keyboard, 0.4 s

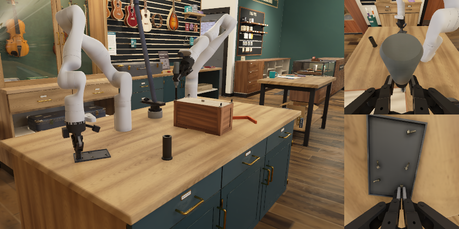R -389 436 1057, 0 100 0, 52 0 -86, 2. L 32 168 1572, -49 64 -60, -77 2 64, 30. Camera 464, 0 24 97, 100 -1 0

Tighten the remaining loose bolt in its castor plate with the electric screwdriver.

R> x1 L> x30
